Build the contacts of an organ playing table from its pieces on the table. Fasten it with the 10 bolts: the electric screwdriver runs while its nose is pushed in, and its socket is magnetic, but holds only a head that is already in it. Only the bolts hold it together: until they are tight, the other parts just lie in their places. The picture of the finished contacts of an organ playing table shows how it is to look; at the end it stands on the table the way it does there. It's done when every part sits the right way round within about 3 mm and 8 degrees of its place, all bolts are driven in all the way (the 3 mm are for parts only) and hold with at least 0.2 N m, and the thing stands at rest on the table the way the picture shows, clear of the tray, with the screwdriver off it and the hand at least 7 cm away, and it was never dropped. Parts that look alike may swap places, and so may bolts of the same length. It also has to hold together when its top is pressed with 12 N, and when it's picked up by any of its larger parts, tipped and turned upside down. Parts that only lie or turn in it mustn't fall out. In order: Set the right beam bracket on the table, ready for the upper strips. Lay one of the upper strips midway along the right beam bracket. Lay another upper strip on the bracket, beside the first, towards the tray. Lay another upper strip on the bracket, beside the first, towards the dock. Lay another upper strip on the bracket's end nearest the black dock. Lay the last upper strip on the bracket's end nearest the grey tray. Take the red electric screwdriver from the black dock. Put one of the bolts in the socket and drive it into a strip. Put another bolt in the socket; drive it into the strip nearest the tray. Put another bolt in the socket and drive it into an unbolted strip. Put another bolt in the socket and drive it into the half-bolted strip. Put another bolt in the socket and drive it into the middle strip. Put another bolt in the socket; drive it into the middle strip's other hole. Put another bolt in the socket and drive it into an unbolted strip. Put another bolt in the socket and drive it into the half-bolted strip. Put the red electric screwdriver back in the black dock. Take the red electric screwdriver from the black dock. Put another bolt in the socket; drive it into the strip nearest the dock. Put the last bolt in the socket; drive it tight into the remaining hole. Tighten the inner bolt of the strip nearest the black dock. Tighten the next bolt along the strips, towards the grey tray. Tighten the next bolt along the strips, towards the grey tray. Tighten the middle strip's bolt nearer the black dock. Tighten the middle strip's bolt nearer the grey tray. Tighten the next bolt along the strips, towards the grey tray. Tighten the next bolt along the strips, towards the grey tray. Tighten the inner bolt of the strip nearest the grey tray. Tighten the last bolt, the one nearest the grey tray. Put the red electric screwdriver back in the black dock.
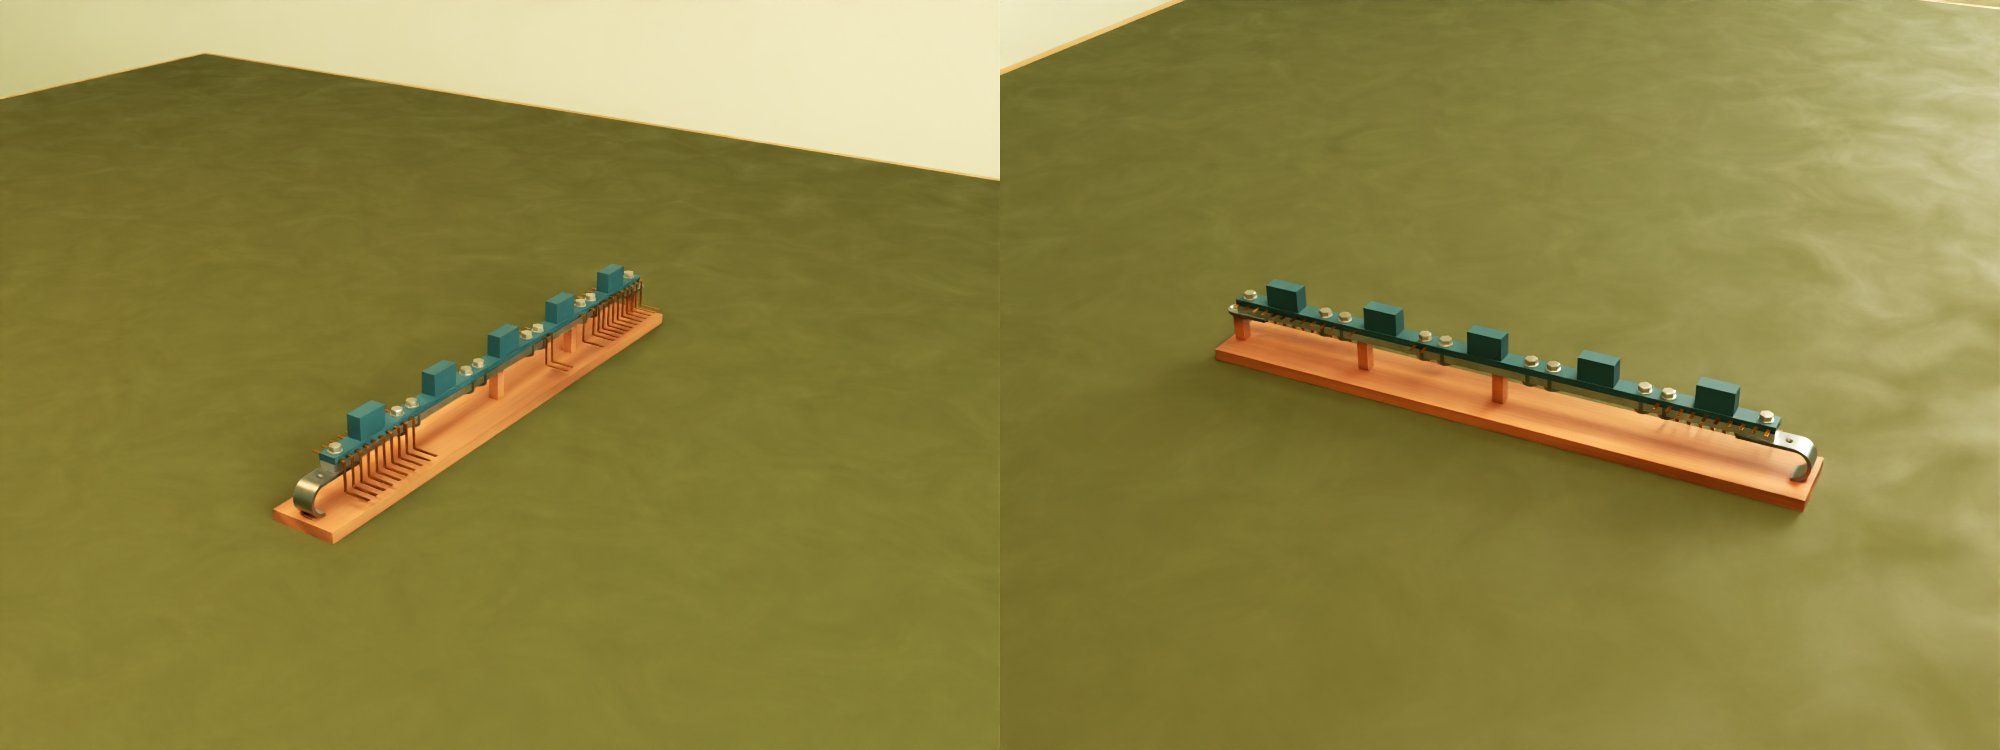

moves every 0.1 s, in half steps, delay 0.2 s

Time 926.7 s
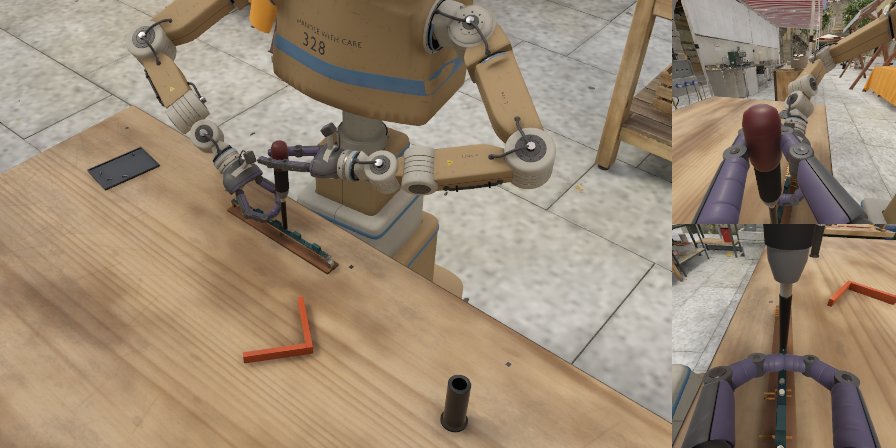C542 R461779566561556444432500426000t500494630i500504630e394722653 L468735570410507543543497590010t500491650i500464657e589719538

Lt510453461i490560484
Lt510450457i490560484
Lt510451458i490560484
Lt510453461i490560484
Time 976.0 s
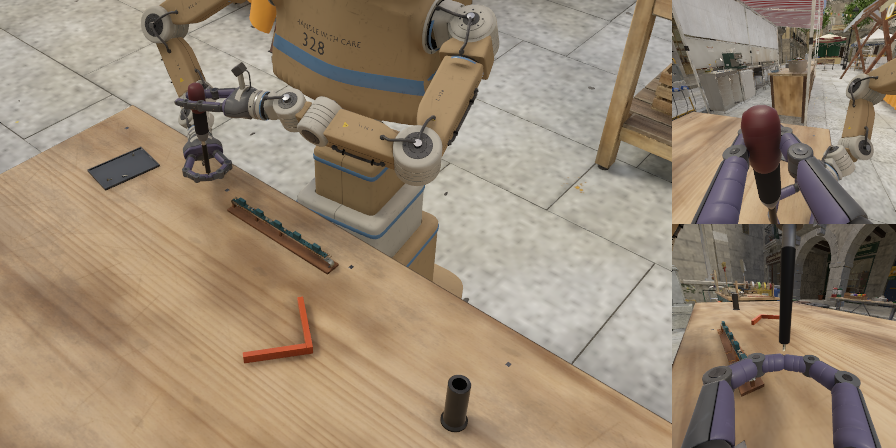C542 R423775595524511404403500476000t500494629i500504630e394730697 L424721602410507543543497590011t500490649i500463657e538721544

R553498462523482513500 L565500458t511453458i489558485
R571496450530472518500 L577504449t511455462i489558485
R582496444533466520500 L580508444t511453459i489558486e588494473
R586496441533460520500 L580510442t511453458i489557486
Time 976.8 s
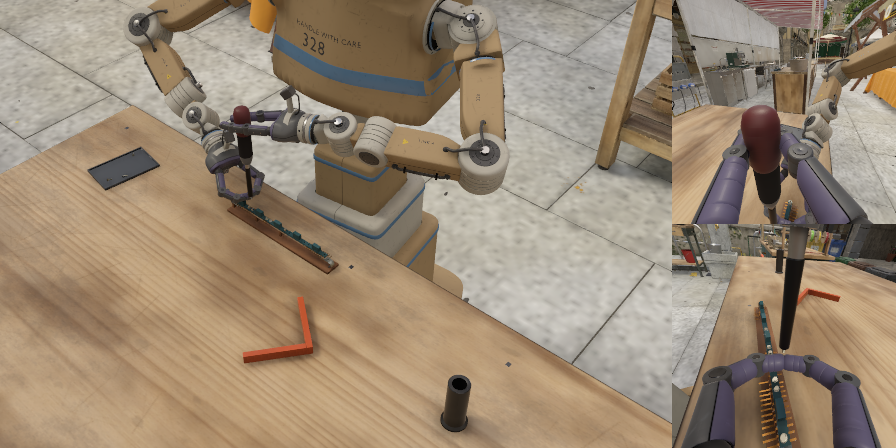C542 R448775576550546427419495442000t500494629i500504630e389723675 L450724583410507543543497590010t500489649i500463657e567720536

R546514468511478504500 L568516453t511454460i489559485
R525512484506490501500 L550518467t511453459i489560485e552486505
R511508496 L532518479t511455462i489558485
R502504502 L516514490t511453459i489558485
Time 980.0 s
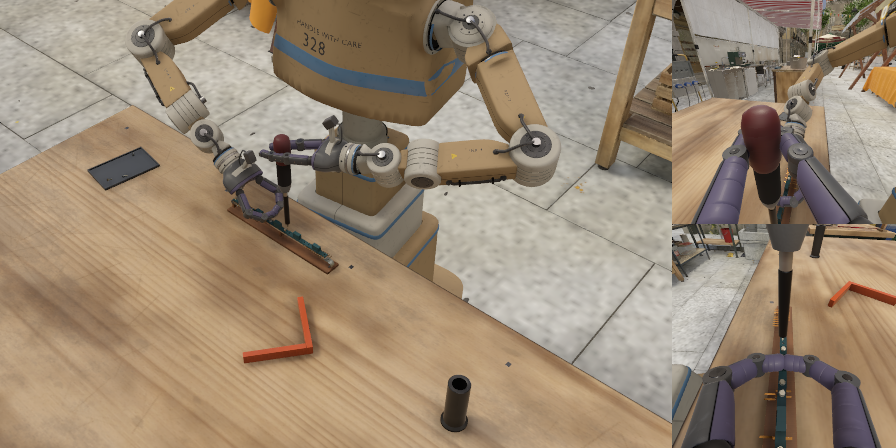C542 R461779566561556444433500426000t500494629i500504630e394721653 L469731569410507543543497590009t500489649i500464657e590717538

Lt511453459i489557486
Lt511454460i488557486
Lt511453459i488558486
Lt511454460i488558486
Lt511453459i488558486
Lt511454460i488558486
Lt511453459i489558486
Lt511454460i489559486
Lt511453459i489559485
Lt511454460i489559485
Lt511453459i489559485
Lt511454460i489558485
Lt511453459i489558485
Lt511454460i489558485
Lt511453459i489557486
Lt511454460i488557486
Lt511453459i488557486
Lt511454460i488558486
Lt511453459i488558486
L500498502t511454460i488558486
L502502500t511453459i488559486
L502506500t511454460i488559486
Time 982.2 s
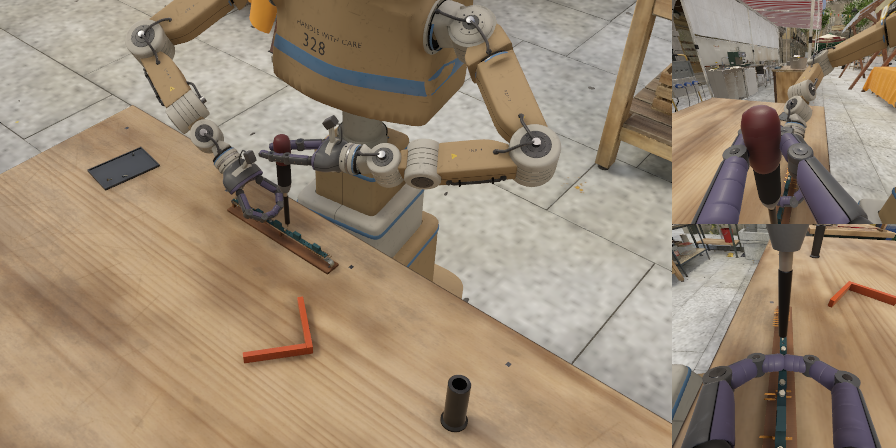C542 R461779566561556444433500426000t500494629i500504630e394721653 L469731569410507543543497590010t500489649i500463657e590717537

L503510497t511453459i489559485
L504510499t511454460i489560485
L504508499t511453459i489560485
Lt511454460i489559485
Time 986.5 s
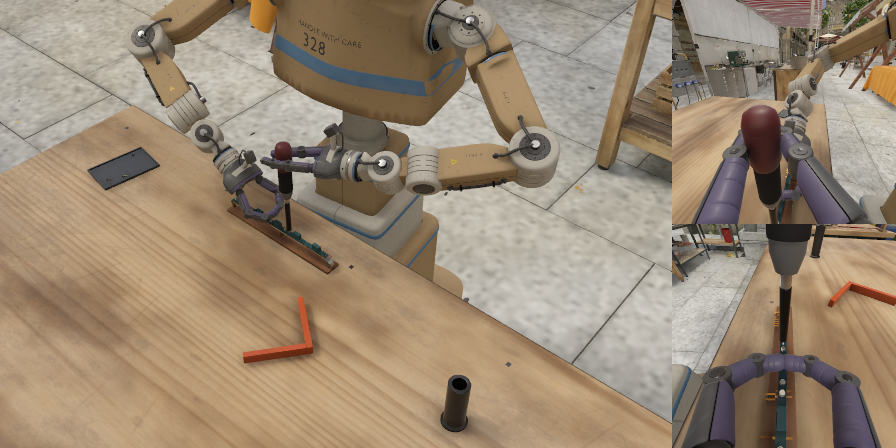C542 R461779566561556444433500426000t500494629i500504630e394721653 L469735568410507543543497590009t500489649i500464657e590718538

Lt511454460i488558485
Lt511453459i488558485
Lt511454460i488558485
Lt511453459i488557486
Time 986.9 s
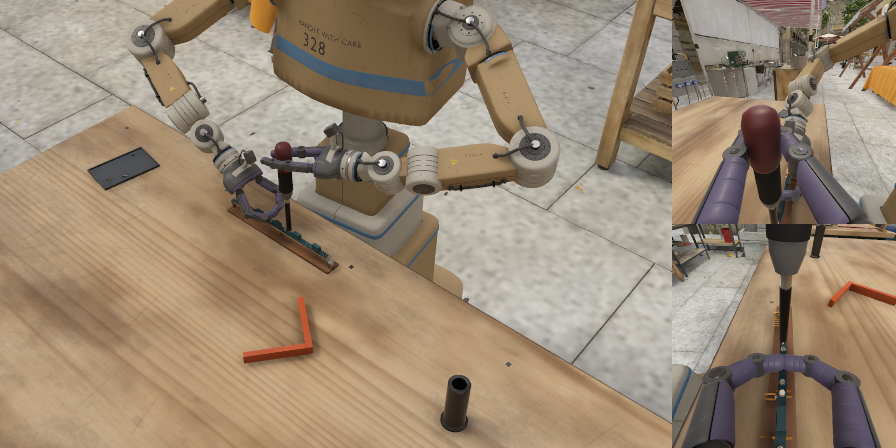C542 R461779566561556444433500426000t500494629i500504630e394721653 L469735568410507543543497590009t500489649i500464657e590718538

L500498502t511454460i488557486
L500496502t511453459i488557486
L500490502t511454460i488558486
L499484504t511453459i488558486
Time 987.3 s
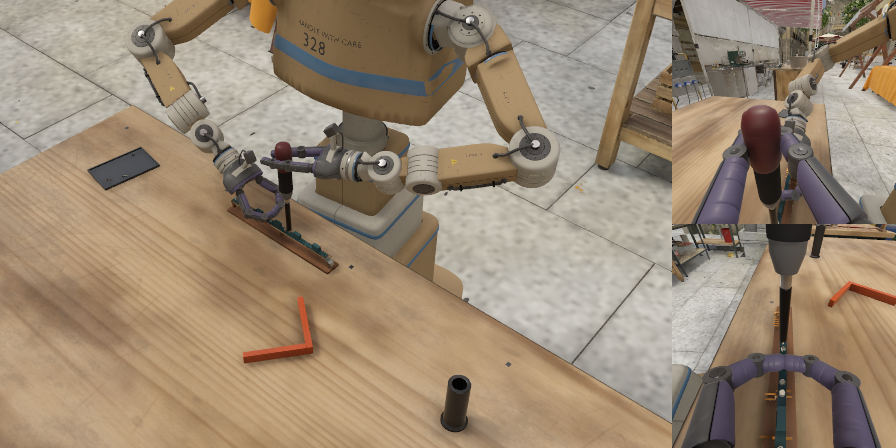C542 R461779566561556444433500426000t500494629i500504630e394721653 L469735568410507543543497590009t500489649i500464657e590718538

L499480506t511454460i488558486
L498482509t511453459i488559485
L499484506t511454460i488559485
L499488504t511453459i488559485
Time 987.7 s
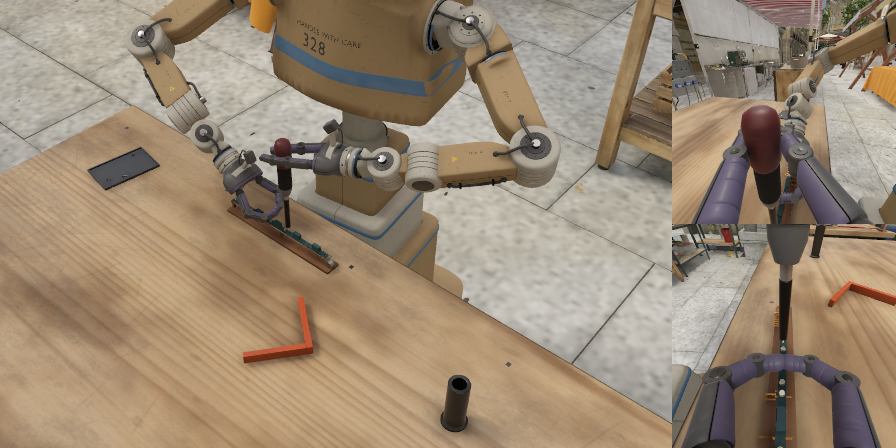C542 R461779566561556444433500426000t500494629i500504630e394721653 L469733569410507543543497590010t500489649i500463657e590717538

L498492502t511454460i488558485
Lt511453459i488558485
Lt511454460i488558485
Lt511453459i488558485
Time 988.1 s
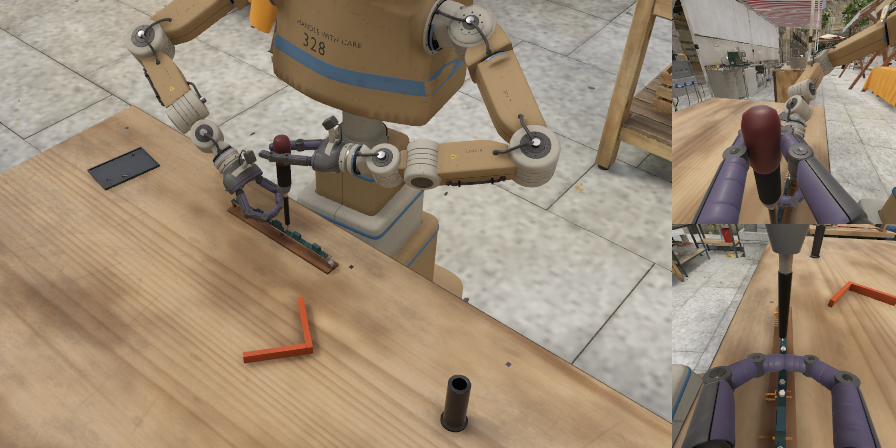C542 R461779566561556444433500426000t500494629i500504630e394721653 L468731569410507543543497590009t500489649i500464657e590717538

Lt511454460i488558485
Lt511453459i488557486
Lt511454460i488557486
Lt511453459i488557486
Lt511454460i488558486
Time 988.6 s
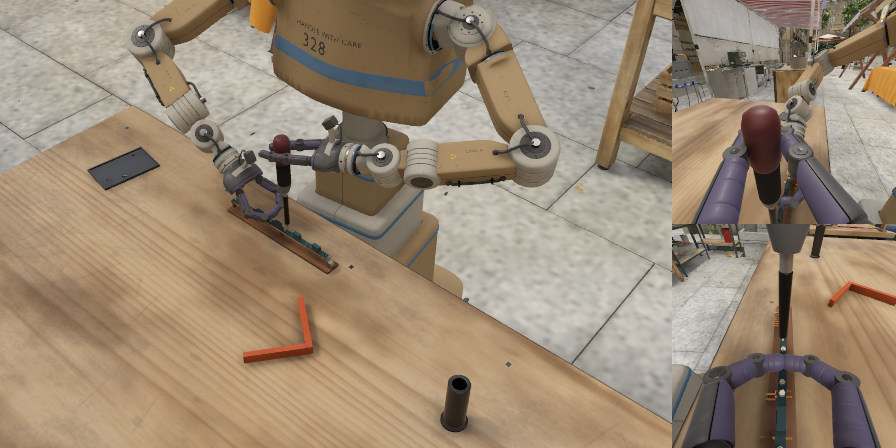C542 R461779566561556444433500426000t500494629i500504630e394721653 L468731569410507543543497590009t500489649i500464657e590717538

Lt511453459i488558486
Lt511454460i488558486
Lt511453459i488559485
Lt511454460i488559485
Lt511453459i488559485
Lt511454460i488558485
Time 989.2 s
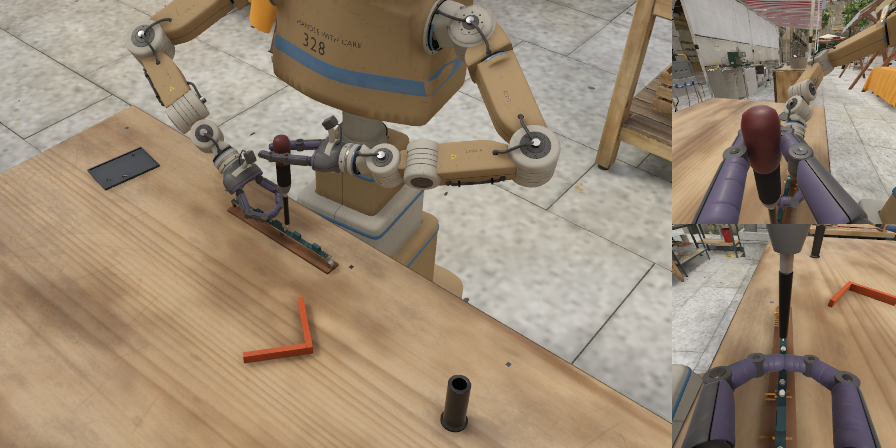C542 R461779566561556444433500426000t500494629i500504630e394721653 L468731569410507543543497590009t500489649i500464657e590717538

Lt511453459i488558485
Lt511454460i488558485
Lt511453459i488557485
Lt511454460i488557486
Lt511453459i488557486
Lt511454460i488557486
Lt511453459i488557486
Lt511454460i488558486
Lt511453459i488558486
Lt511454460i488558486
Lt511453459i488558486
Lt511454460i488559485
Lt511453459i488559485
Lt511454460i488559485
Lt511453459i488558485
Lt511454460i488558485
Lt511453459i488558485
Lt511454460i488557485
Lt511453459i488557486
Lt511454460i488557486
Lt511453459i488557486
Lt511454460i488558486
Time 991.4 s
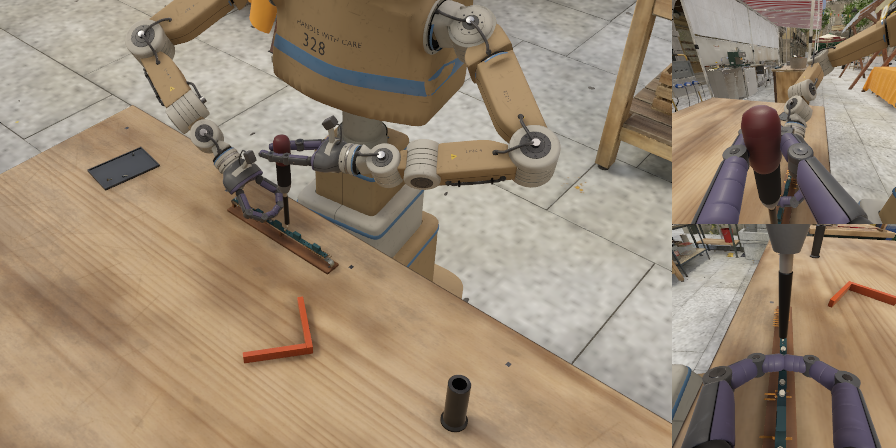C542 R461779566561556444433500426000t500494629i500504630e394721653 L468731569410507543543497590009t500489649i500464657e590717538

Lt511453459i488558486
Lt511454460i488558486
Lt511453459i488559485
Lt511454460i488559485
Lt511453459i488559485
Lt511454460i488558485
Lt511453459i488558485
Lt511454460i488558485
Lt511453459i488558485
L502498502t511454460i488557485
L502500502t511453459i488557486
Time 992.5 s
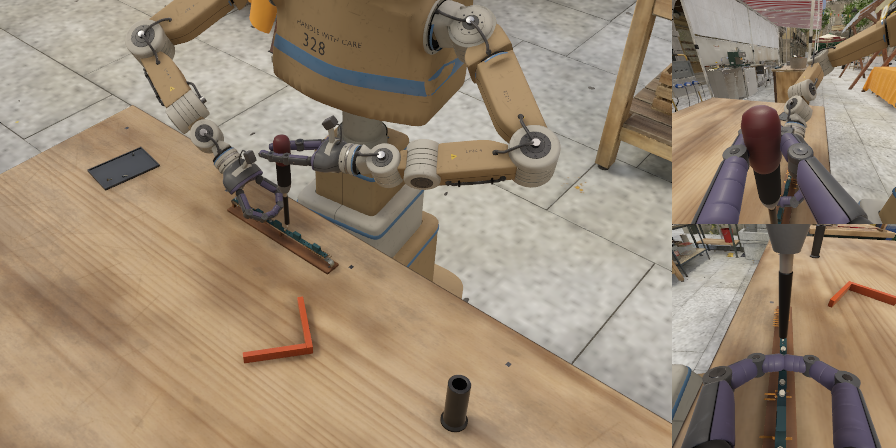C542 R461779566561556444433500426000t500494629i500504630e394721653 L468731569410507543543497590009t500489649i500464657e590717538

L504504499t511454460i488557486
L503510497t511453459i488557486
L503510497t511454460i488557486
L502506500t511453459i488558486
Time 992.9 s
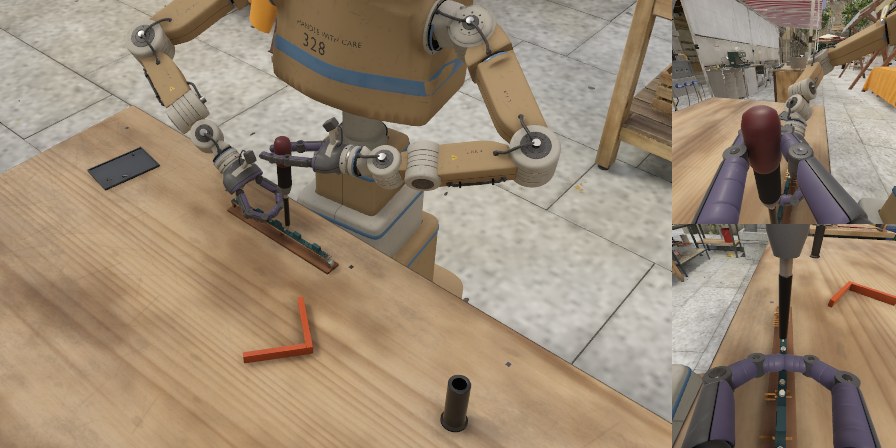C542 R461779566561556444433500426000t500494629i500504630e394721653 L469732569410507543543497590009t500489649i500464657e590717538

Lt511454460i488558486
L500498502498500498500t511453459i488558486
Lt511454460i488558486
Lt511453459i488558486
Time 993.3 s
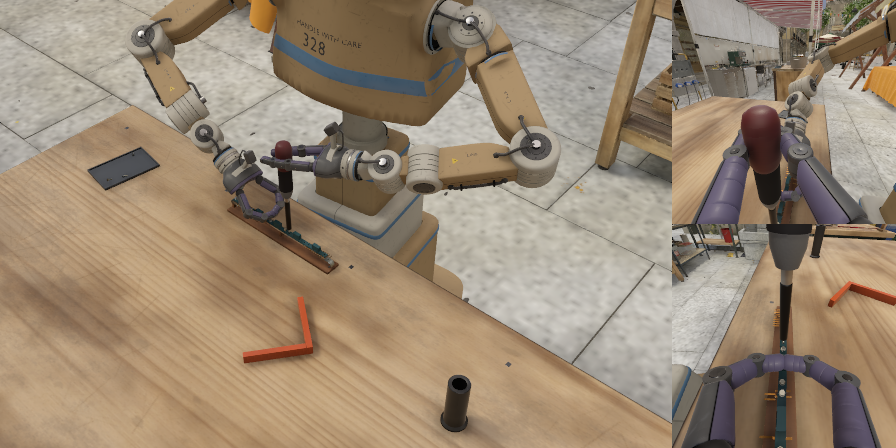C542 R461779566561556444433500426000t500494629i500504630e394721653 L469734568410507543543497590010t500489649i500463657e590718538

Lt511454460i488558485
Lt511453459i488559485
Lt511454460i488558485
Lt511453459i488557485
Lt511454460i488557486
Lt511453459i488557486
Lt511454460i488556486
Lt511453459i488557486
Lt511454460i488558486
Lt511453459i488558486
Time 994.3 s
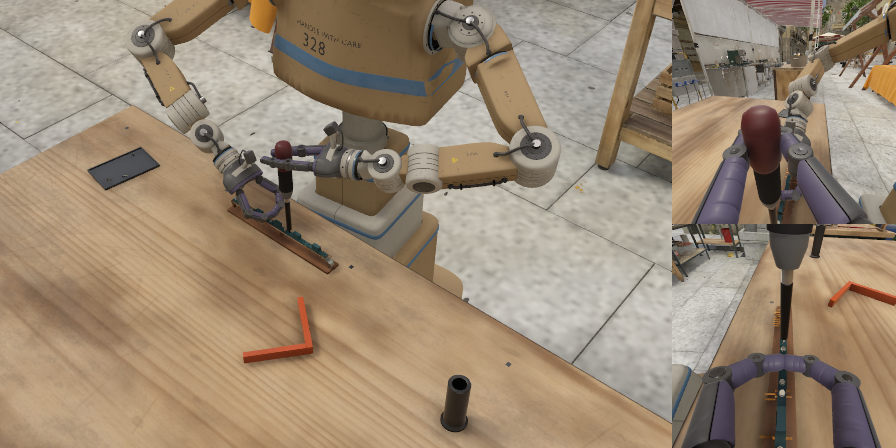C542 R461779566561556444433500426000t500494629i500504630e394721653 L469734568410508543543497590009t500489649i500463657e590718538

Lt511454460i488558486
Lt511453459i488558486
Lt511454460i488558486
Lt511453459i488558486
Lt511454460i488558486
Lt511453459i488558485
L501498504t511454460i488558485
L499502506t511453459i488558485
L500506508t511454460i488557486
L499504504t511453459i488557486
L500502500t511454460i488556486
Lt511453459i488558486
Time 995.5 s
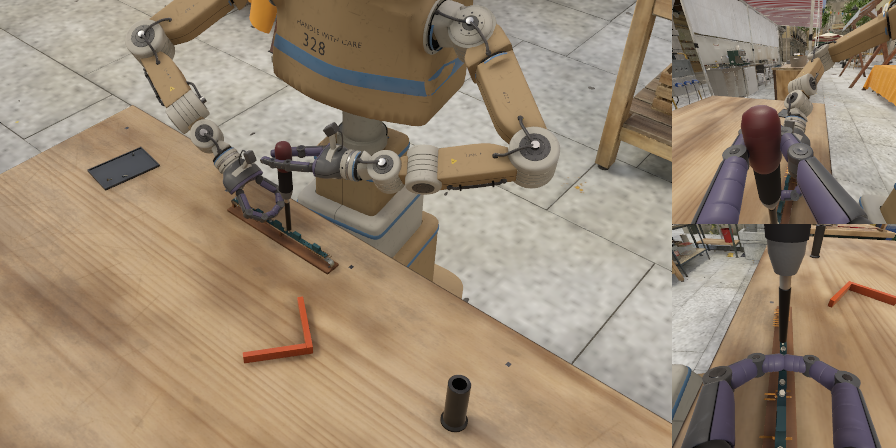C542 R461779566561556444433500426000t500494629i500504630e394721653 L469735569410508543543497590009t500489649i500464657e590718538

Lt511454460i488558486
Lt511453459i488558486
Lt511454460i488558486
Lt511453459i488558486
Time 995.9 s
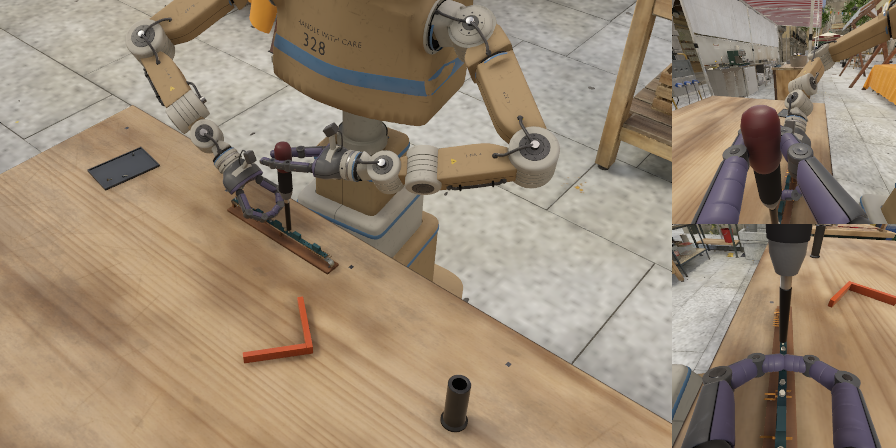C542 R461779566561556444433500426000t500494629i500504630e394721653 L469735569410508543543497590009t500489649i500463657e590718538

Lt511454460i488558486
Lt511453459i488558485
Lt511454460i488558485
Lt511453459i488558485
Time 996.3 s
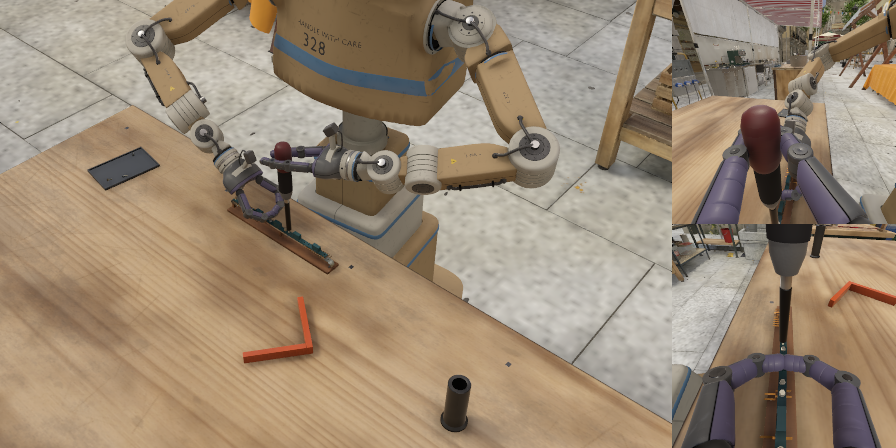C542 R461779566561556444433500426000t500494629i500504630e394721653 L469735569410508543543497590009t500489649i500463657e590718538

Lt511454460i488557486
Lt511453459i488556486
Lt511454460i488556486
Lt511453459i488557486
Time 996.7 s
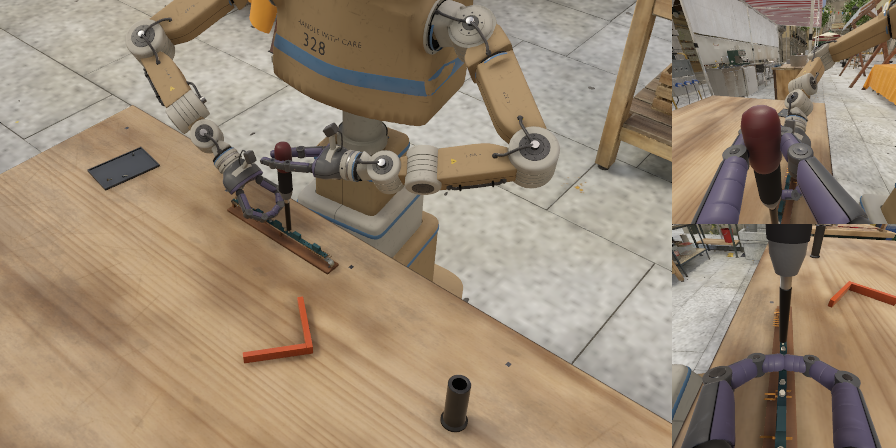C542 R461779566561556444433500426000t500494629i500504630e394721653 L469735569410508543543497590009t500489649i500464657e590718538

Lt511454460i488557486
Lt511453459i488557486
Lt511454460i488557486
Lt511453459i488557486
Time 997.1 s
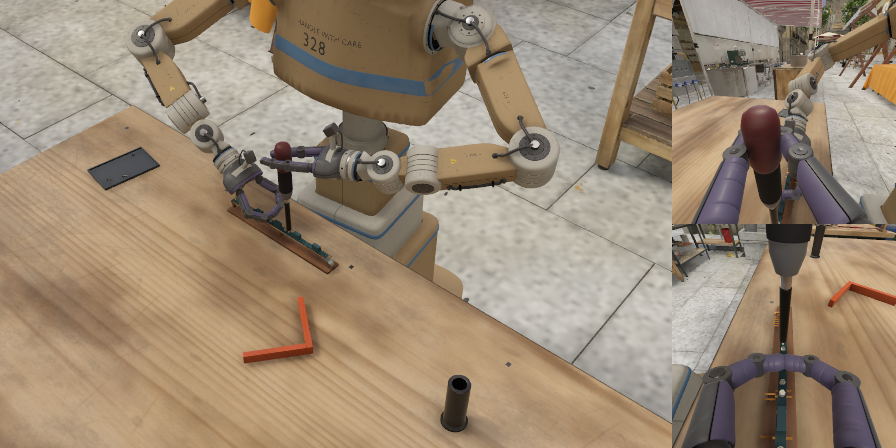C542 R461779566561556444433500426000t500494629i500504630e394721653 L469735569410508543543497590009t500489649i500464657e590718538

Lt511454460i488557486
Lt511453459i488557486
Lt511454460i488557486
Lt511453459i488557486
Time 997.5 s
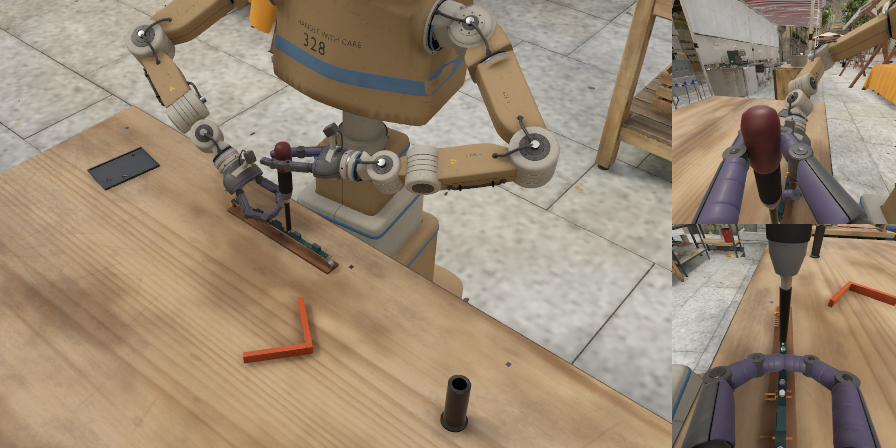C542 R461779566561556444433500426000t500494629i500504630e394721653 L469735569410508543543497590009t500489649i500464657e590718538

L502498502t511454460i488557486
L502494502t511453459i488556486
L500488502t511454460i488556486
L499484504t511453459i488556487
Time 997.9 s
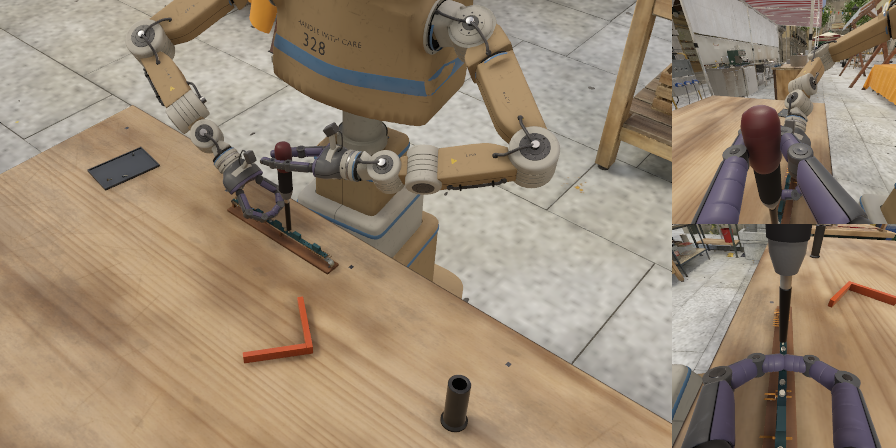C542 R461779566561556444433500426000t500494629i500504630e394721653 L469735569410508543543497590009t500489649i500464657e590718538

L499480506t511454460i488556487
L499482506t511453459i488556487
L501484504t511454460i488557487
L501490504t511454459i488558486
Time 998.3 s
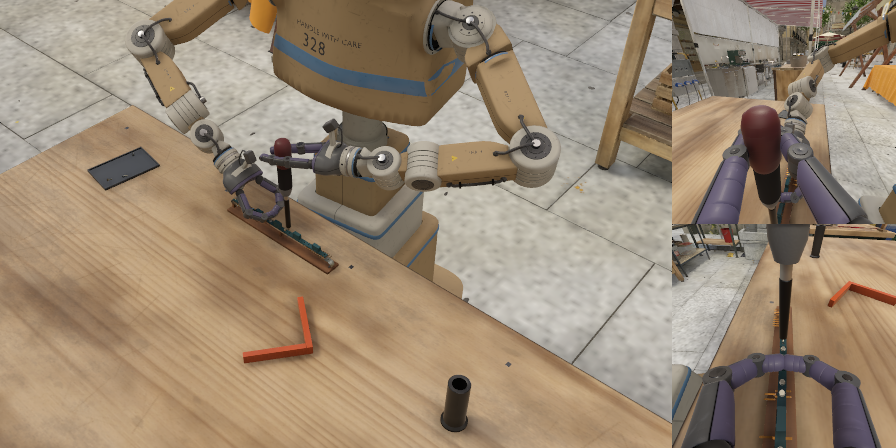C542 R461779566561556444433500426000t500494629i500504630e394721653 L469732569410508543543497590010t500489649i500462657e590717538

L501494504t511454460i488558486
Lt511454459i488558486
Lt511455461i488558486
L500496502t511454460i488557486
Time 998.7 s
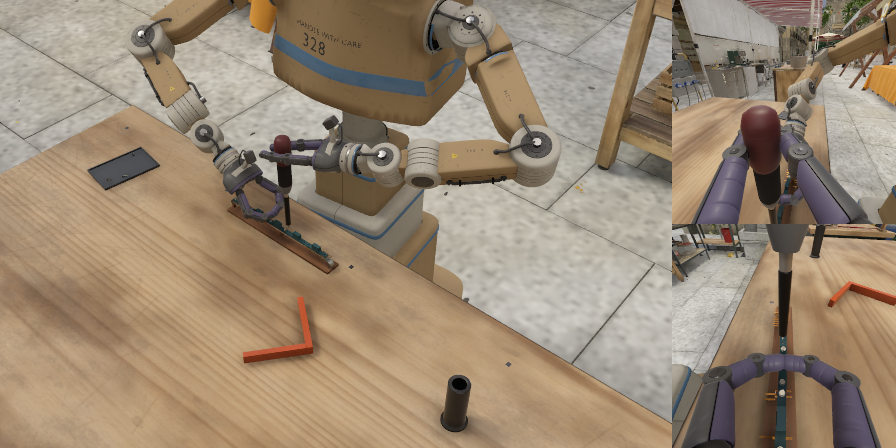C542 R461779566561556444433500426000t500494629i500504630e394721653 L469731569410508543543497590009t500489649i500463657e590717538

Lt511454459i488557486
Lt511454460i488557486
Lt511454460i488557486
Lt511454459i488557486
Lt511454460i488557486
Lt511454460i488557486
Lt511454459i488557486
Lt511454460i488557486
Lt511454460i488557486
Lt511454459i488557486
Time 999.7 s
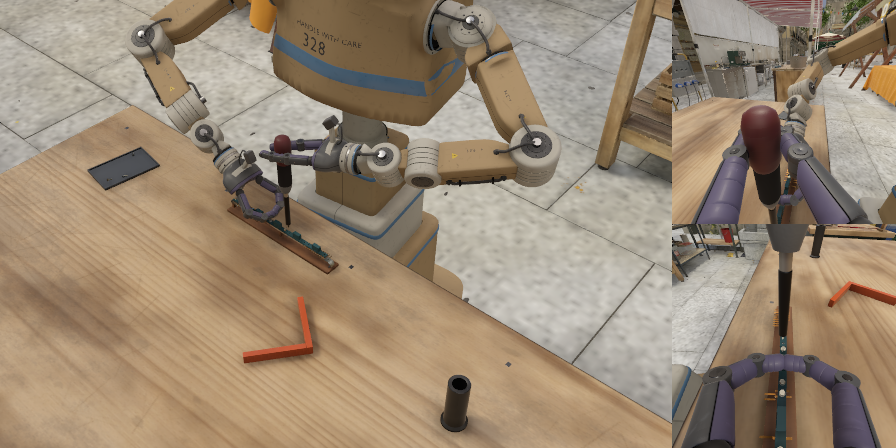C542 R461779566561556444433500426000t500494629i500504630e394721653 L469731569410508543543497590009t500489649i500463657e590717538

Lt511454460i488557486
Lt511454460i488557486
Lt511454459i488557486
Lt511454460i488557486
Lt511454460i488557486
Lt511454459i488557486
Lt511454460i488557486
Lt511454460i488557487
Lt511454459i488557487
Lt511454460i488557487
Lt511454460i488559486
Lt511454459i488559486
Lt511454460i488559486
Lt511454460i488559486
Lt511454459i488558486
Lt511454460i488558485
Lt511454460i488559485
Lt511454459i488559485
Lt511454460i488557485
Lt511454460i488557486
Lt511454460i488557486
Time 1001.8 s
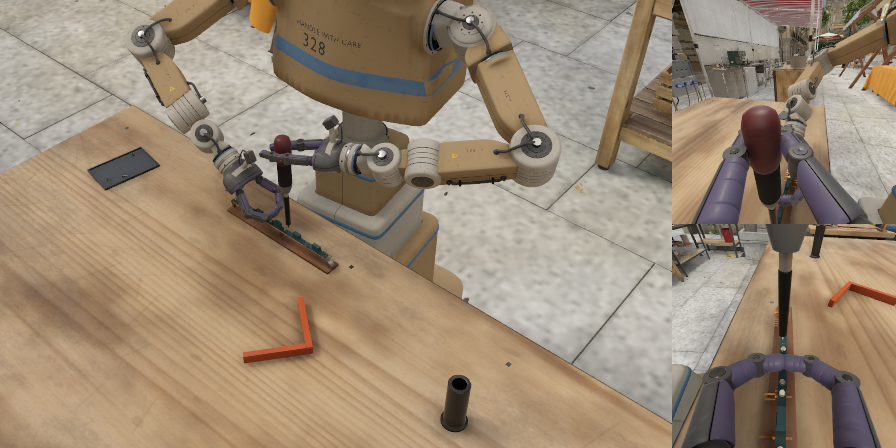C542 R461779566561556444433500426000t500494629i500504630e394721653 L469731569410508543543497590008t500489649i500464657e590717538

Lt511454459i488557486
Lt511454460i488557486
Lt511454460i488558486
Lt511454459i488558486
Lt511454460i488558486
Lt511454460i488558486
Lt511454459i488558486
Lt511454460i488558485
Lt511454460i488559485
Lt511454459i488558485
Lt511454460i488557485
Lt511454460i488557486
Lt511454460i488557486
L500498502t511454459i488556486
L500500502t511454460i488557486
L502504502t511454460i488558486
L502510500t512454459i488557486
L502510500t511454460i488557486
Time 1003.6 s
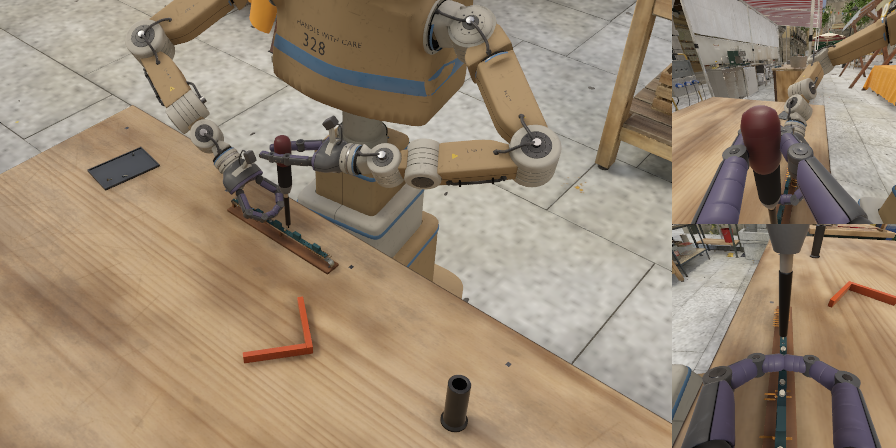C542 R461779566561556444433500426000t500494629i500504630e394721653 L469731569410508543543497590009t500488648i500463657e590717538

L500506500t511454460i488558486
L500500502500498500500t512454459i488557486
L500498502t511454460i488557486
Lt511454460i488557486
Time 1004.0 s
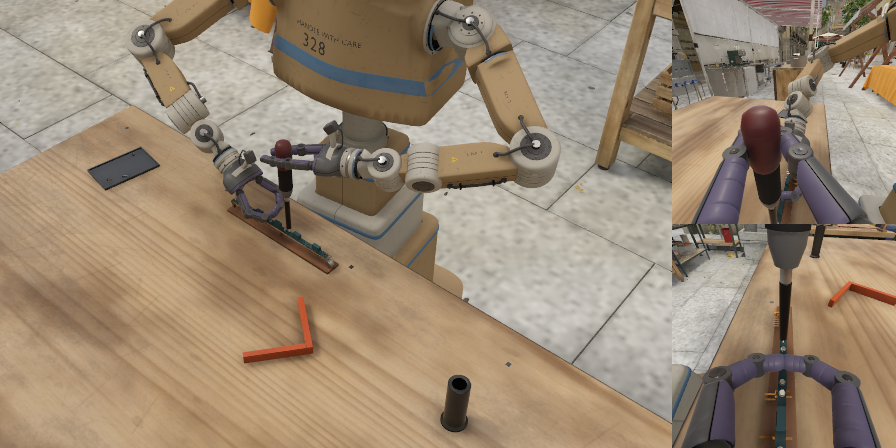C542 R461779566561556444433500426000t500494629i500504630e394721653 L469734569410508543543497590009t500489649i500463657e590718538

Lt512454459i488557486
Lt511454460i488557486
Lt511454460i488557486
Lt512454459i488557486
Lt511454460i488557486
Lt511454460i488557486
Lt512454459i488557486
Lt511454460i488557486
Lt511454460i488557486
Lt512454459i488557486
Lt511454460i488557486
Lt511454460i488557486
Lt512454459i488557486
Lt511454460i488557486
Lt511454460i488557486
Lt512454459i488557486
Lt511454460i488557486
L500500502t511454460i488557486
L500504500t512454459i488557487
L500504500t511454460i488557487
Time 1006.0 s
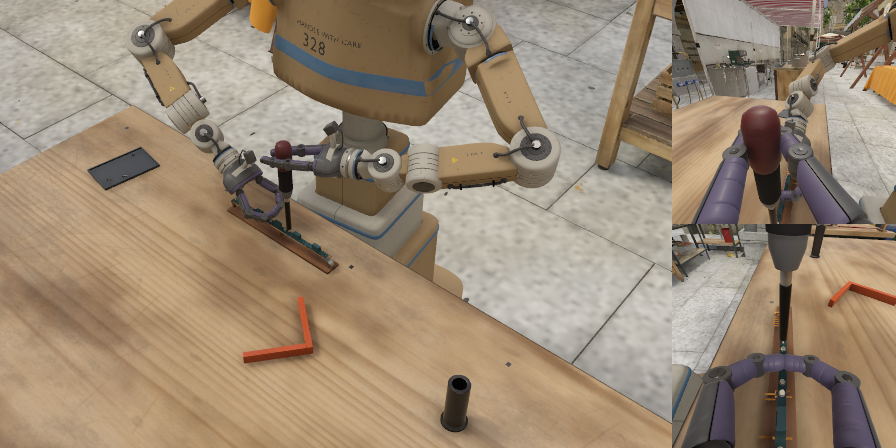C542 R461779566561556444433500426000t500494629i500504630e394721653 L469734569410508543543497590009t500489649i500463657e590718538

L500500502t511454460i488557487
Lt512454459i488558486
Lt511454460i488558486
Lt511454460i488559486
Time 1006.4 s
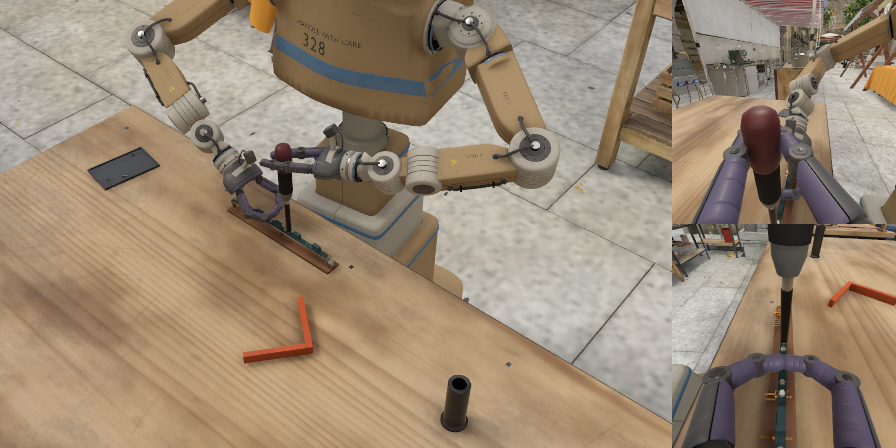C542 R461779566561556444433500426000t500494629i500504630e394721653 L469735568410508543543497590011t500489649i500462657e590719538

Lt512454459i488557486
Lt511454460i488557486
Lt511454460i488557486
Lt511454460i488557486
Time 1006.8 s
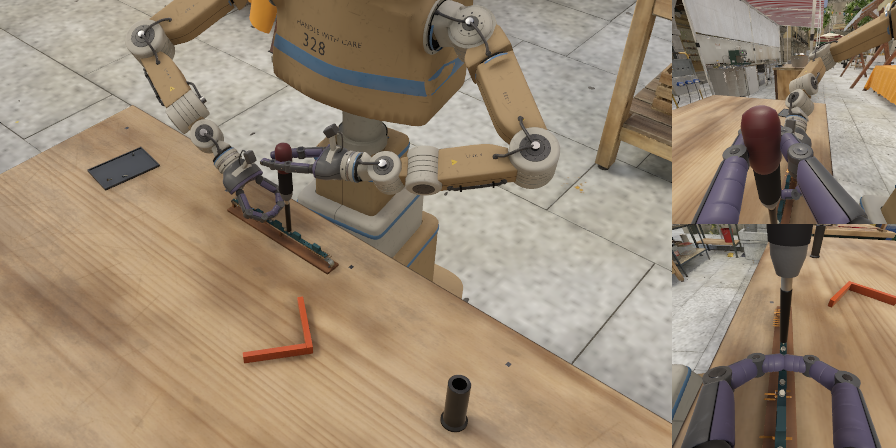C542 R461779566561556444433500426000t500494629i500504630e394721653 L469735568410508543543497590008t500489649i500464657e590719538

Lt512454459i488557486
Lt511454460i488557486
Lt511454460i488557486
Lt512454460i488557486
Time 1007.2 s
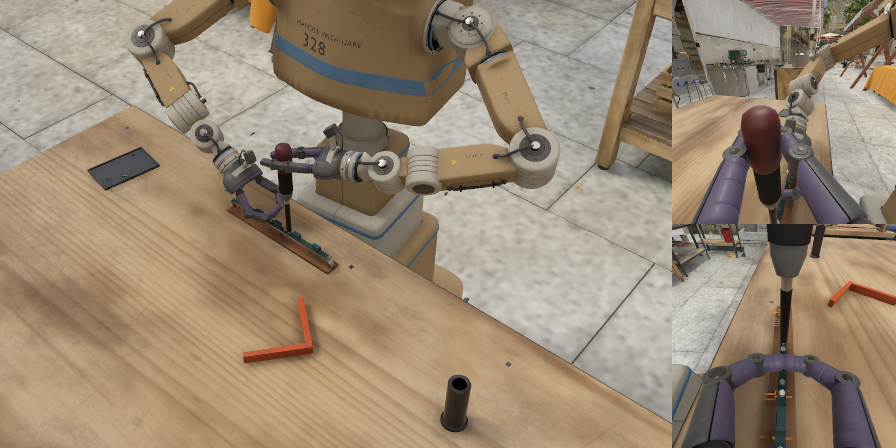C542 R461779566561556444433500426000t500494629i500504630e394721653 L469735568410508543543497590008t500489649i500464657e590719538

Lt512454459i488557486
Lt511454460i488557486
Lt511454460i488557486
Lt512454460i488557486
